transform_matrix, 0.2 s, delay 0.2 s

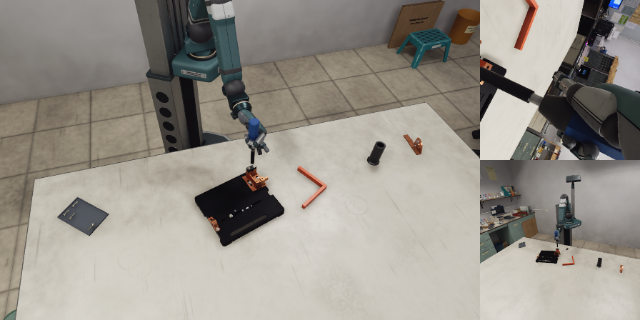R 404 -484 207, -2 -91 -41, 100 -2 0, 0, tips 66 96 79, 21 33 81, 5 27 67. Base. Camera 589 -1201 1047, -18 62 -76, 96 29 0
matrix: 0.013 1.000 -0.020 0.404 0.405 -0.024 -0.914 -0.484 -0.914 0.004 -0.405 0.207; gripper: 0.000; thumb: 0.066 0.096 0.079; index: 0.021 0.033 0.081; middle: 0.005 0.027 0.067
base: 0.000 0.000 0.000

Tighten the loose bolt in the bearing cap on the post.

matrix: 0.021 0.999 -0.043 0.394 0.407 -0.048 -0.912 -0.494 -0.913 0.002 -0.408 0.198; thumb: 0.065 0.095 0.080; index: 0.021 0.032 0.071; middle: 0.005 0.032 0.058
